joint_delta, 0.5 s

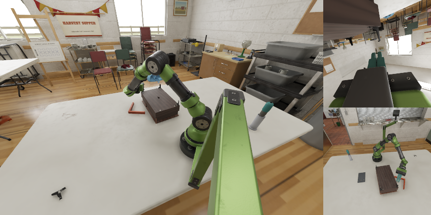R joints -6 39 -16 98 -106 69 -63, 493 -250 180, 22 -94 -25, 97 23 1, 6. Camera 16 421 561, 33 -73 -60, -91 -41 0

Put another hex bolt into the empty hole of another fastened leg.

R495560507517392492598494
